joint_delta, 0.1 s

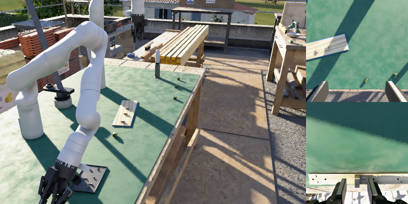R joints 2 59 40 102 27 23 71, 445 -719 36, -17 -67 -72, 97 -25 0, 34. L joints 7 4 -9 90 1 85 165, 391 242 372, 0 0 -100, 0 100 0, 85. Camera 958 -1223 702, -28 86 -42, 95 31 1

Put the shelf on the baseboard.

R497505500500501492498500
